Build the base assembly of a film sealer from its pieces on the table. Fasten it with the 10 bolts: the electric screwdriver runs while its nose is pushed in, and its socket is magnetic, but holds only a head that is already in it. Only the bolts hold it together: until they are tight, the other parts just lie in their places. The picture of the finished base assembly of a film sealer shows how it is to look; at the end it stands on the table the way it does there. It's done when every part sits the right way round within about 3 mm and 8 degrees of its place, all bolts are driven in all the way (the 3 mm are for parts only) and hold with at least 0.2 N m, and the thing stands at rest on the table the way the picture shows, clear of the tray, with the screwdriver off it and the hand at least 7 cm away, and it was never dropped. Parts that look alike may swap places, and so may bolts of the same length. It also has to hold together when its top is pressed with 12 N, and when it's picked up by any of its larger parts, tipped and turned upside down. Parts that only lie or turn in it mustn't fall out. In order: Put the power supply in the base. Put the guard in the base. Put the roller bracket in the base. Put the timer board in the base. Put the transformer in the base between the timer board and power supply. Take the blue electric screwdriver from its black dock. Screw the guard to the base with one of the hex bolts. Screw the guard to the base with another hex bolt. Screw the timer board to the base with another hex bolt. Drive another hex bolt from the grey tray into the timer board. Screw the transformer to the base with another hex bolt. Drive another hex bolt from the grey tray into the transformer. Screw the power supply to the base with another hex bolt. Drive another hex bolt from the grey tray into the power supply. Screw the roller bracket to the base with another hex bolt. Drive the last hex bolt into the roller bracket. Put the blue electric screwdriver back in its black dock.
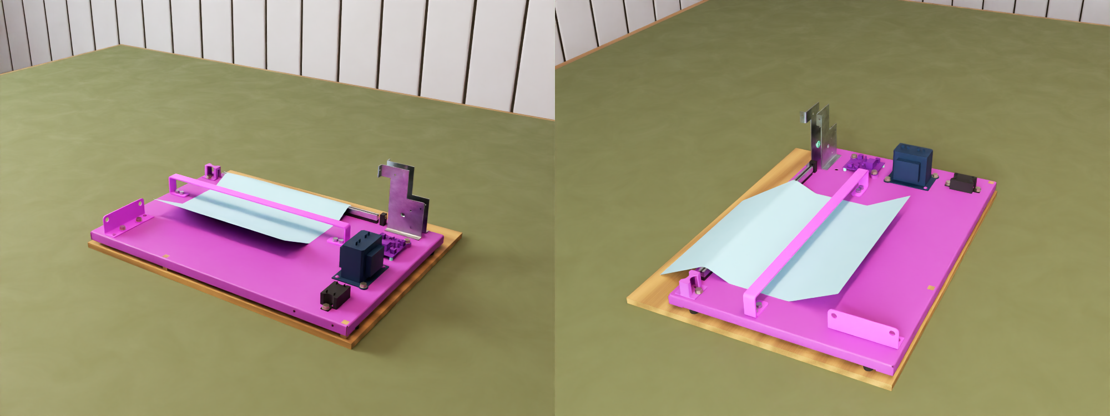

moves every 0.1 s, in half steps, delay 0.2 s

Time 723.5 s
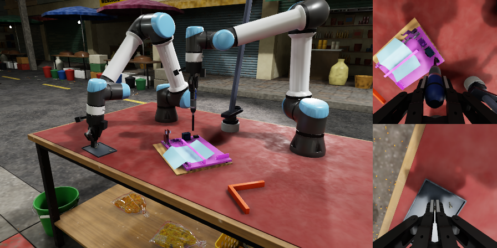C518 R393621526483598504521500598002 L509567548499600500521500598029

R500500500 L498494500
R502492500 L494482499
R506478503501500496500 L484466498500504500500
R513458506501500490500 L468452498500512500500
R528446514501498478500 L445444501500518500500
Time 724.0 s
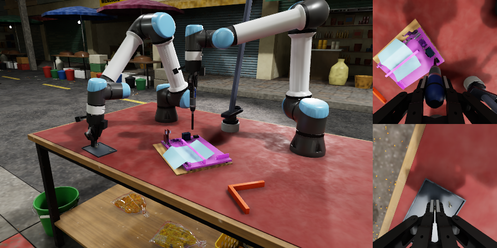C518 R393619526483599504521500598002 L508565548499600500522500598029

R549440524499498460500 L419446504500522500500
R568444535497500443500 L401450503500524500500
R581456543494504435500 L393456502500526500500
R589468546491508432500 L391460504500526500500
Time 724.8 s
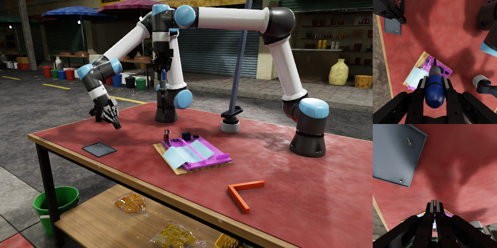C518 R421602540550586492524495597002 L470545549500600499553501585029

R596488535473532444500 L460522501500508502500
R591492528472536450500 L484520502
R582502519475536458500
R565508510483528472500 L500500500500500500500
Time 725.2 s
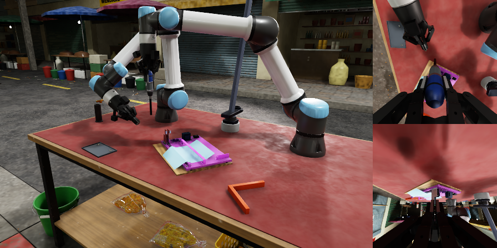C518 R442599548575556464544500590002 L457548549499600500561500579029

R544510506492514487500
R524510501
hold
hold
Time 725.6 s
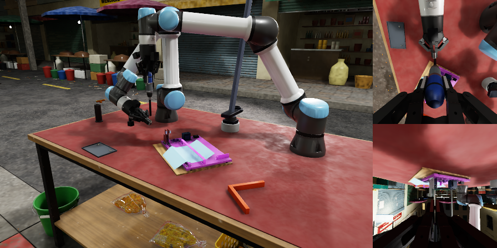C518 R455600550575538446558501582002 L457549550499600500561501579029

hold
hold
R500500500
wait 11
L500500500
L502502498
L504504497500498500500
L504508497
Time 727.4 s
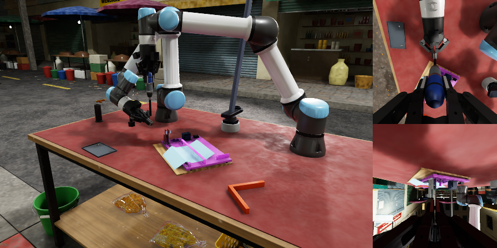C518 R455601550575538447558501582002 L457549550499600500561501579029

L504514497500498500500
L504516497500496500500
L504512497
L502508498
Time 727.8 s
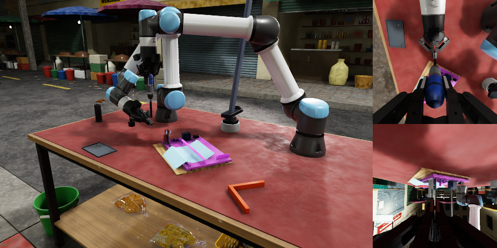C518 R455601550575538447558501582002 L458552549499600500560500580029

L500506500
L500504500
L500504500
hold
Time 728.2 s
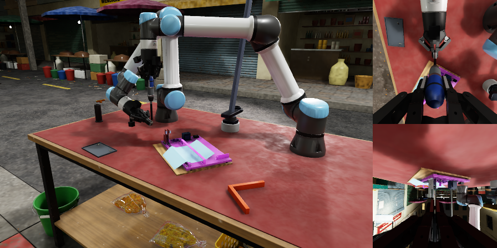C518 R455601550575538447558501582002 L458554548499600500559501581029

hold
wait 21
L498500500
hold
hold
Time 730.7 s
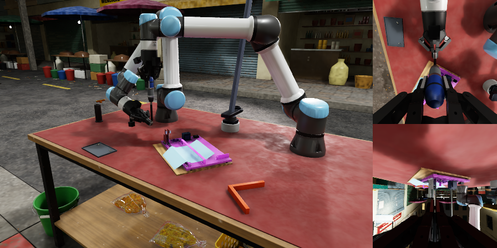C518 R455601550575538447558501582002 L458555548499600500559501581029

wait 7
L500500500
hold
hold
L500502500
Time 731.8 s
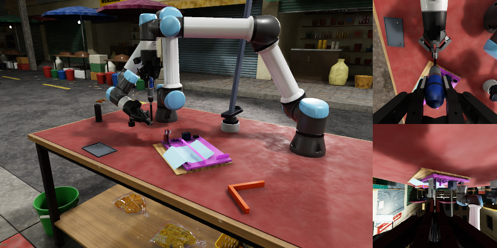C518 R455601550575538447558501582002 L458555548499600500559501581029

L500504500
hold
R500498500500500498500
hold
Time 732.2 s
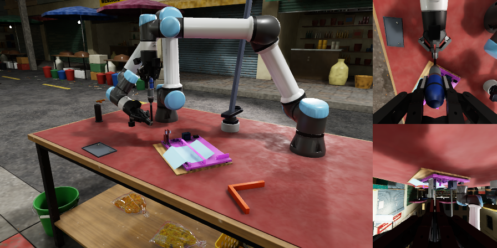C518 R455601550575539447558501582002 L458556548499600500559500581029

hold
L500500500
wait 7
R500500500500500500514
R500500500500500500504
hold
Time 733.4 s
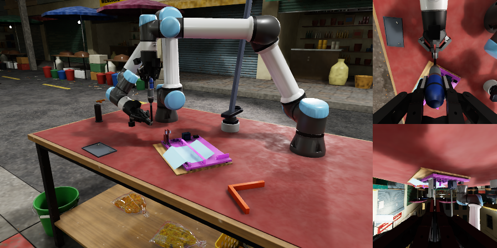C518 R455601550576538447558500582002 L458556548499600500559501581029

hold
hold
hold
hold
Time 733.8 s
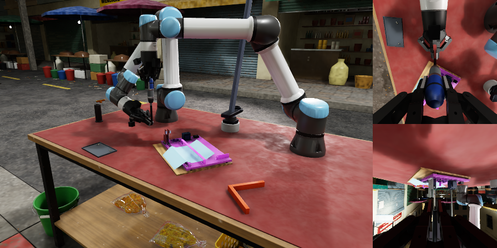C518 R455601550576538447558500582010 L458556548499600500559501581029

hold
hold
hold
hold
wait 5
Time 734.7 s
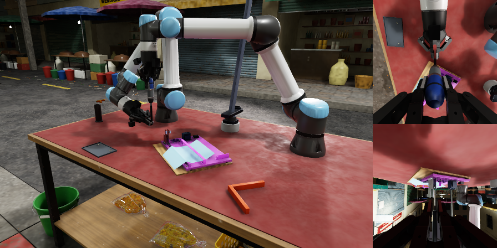C518 R455601550576538447558500582010 L458556548499600500559501581029

hold
hold
hold
hold
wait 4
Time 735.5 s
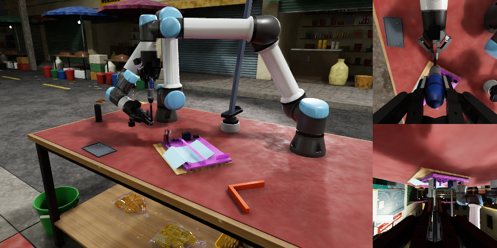C518 R455601550576538447558500582010 L458556548499600500559501581029

R496502503 L500496500
R489502509 L500490500
R474496517500498502500 L508482501
R457488521501496504500 L520474501
R437482516506484515500 L542474501
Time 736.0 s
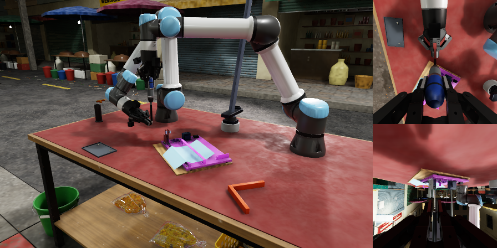C518 R453601552576538447558500582010 L458554548499600500559501581029

R423478506510470530500 L566478502
R414482491515464540500 L584490503
R408490476516462546505 L596504502
R405502468516462550500 L600514503
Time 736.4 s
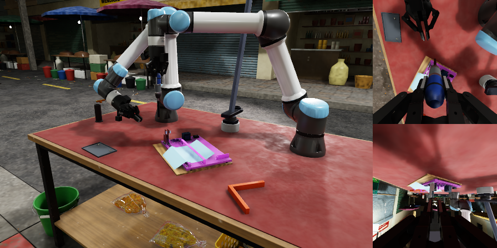C518 R439597554575553460545504589010 L469550549499600500559501581029

R402510461515466554500 L600518505
R405518457515470556500 L598522505
R409526456513474558500 L596526504
R415536455510478560500 L590532504
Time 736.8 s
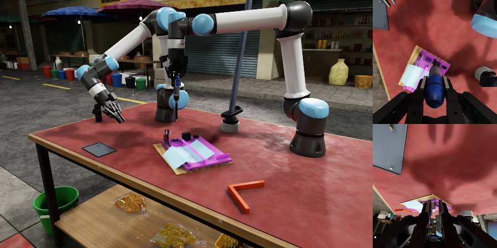C518 R418598547556582486517504598015 L492554550499600500559501581029

R418542451506482561503 L586540503500502498500
R433546457503488557500 L570546503
R450548465502490549500 L554550505
R468542480500494532500 L532542504
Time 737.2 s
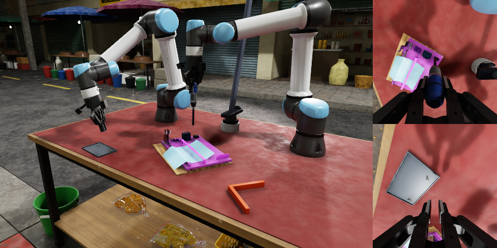C518 R399606538519598499501501600015 L511562550499600500560500580029

R483532490498498516503 L514528504
R495518495499500506496 L504514502
R500508498
hold
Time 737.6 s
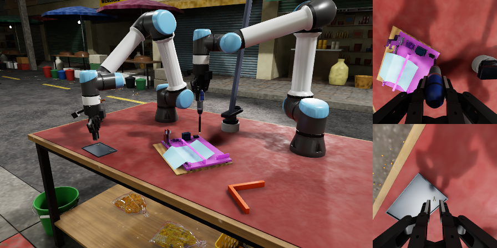C518 R393614534501600500497500600012 L517570551500600500560500580029

hold
hold
hold
hold
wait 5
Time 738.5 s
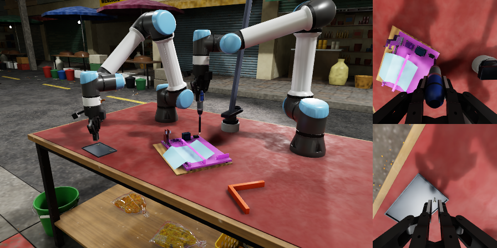C518 R393614534500600500497500600012 L517571551500600500560500580029

hold
hold
hold
hold
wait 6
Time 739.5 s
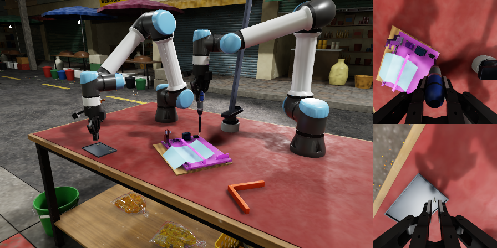C518 R393614534500600500497500600012 L517571551500600500560500580029

hold
hold
hold
hold
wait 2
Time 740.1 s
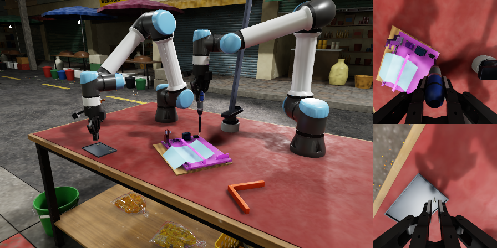C518 R393614534500600500497500600012 L517571551500600500560500580029

hold
hold
hold
hold
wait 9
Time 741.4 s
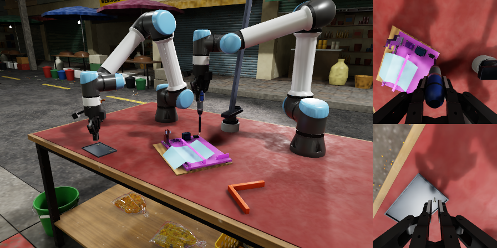C518 R393614534500600500497500600012 L517571551500600500560500580029

hold
hold
hold
hold
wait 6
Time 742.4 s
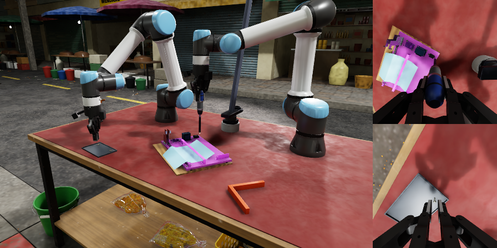C518 R393614534500600500497500600012 L517571551500600500560500580029

hold
hold
hold
hold
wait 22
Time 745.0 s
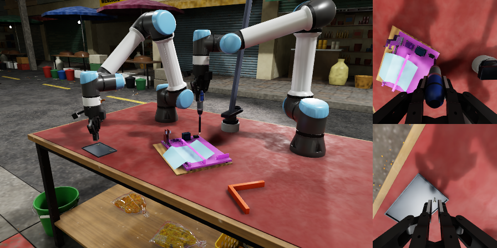C518 R393614534500600500497500600012 L517571551500600500560500580029

hold
hold
hold
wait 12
R500502500 L500500500
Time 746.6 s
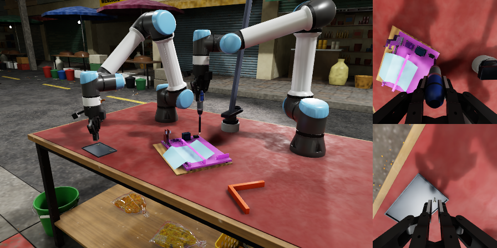C518 R393614534500600500497500600012 L517571551500600500560500580029

R500506500 L498500500
R504512501500502500500 L496506499
R508514501 L496510499
R508516501500502500500 L498512500
R506516501 L498512500
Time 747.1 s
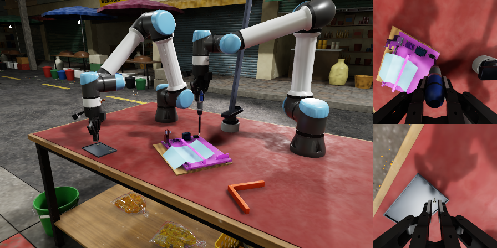C518 R394616534500600500498500600012 L517571551500600500560500580029

R504514501500502500500 L498508500
R502510500 L500504500
R502506500 L500500500500500502500
R502506500
